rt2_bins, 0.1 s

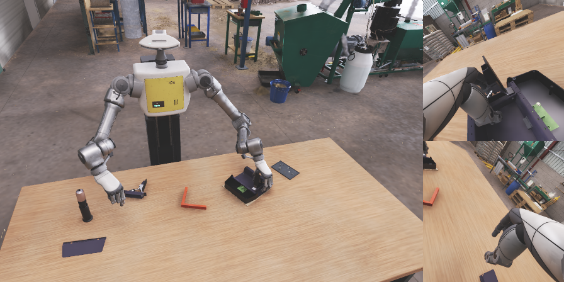R 683 -314 968, 1 0 -100, 83 56 1, 24, tips 14 22 134, 16 79 136, 7 47 80, -11 44 71. L 621 416 799, 8 -16 -98, -91 -42 0, 43, tips 14 -21 134, 25 -81 135, 6 -81 135, -11 -81 131. Base. Camera 1582 -204 1892, -77 26 -58, 30 95 4

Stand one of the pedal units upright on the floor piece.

0 128 128 128 128 128 128 196 128 128 128 128 128 128 128 128 128 128 128 128 128 128 128 128 128 128 174 128 127 128 128 129 128 128 129 128 128 129 128 128 128 128
